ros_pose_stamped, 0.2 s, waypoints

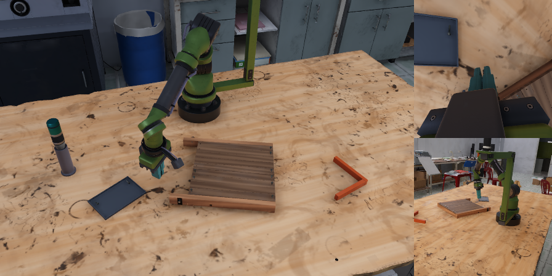R 347 -236 54, -22 3 -98, -68 71 17, 6. Camera 1163 -335 857, -74 23 -64, 30 95 0
pose: {position: {x: 0.3475, y: -0.2355, z: 0.0543}, orientation: {x: 0.374, y: -0.921, z: -0.055, w: 0.095}}
gripper: {position: 0.0061}

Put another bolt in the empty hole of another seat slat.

pose: {position: {x: 0.3410, y: -0.2088, z: 0.0582}, orientation: {x: 0.427, y: -0.900, z: -0.092, w: -0.009}}
gripper: {position: 0.0001}
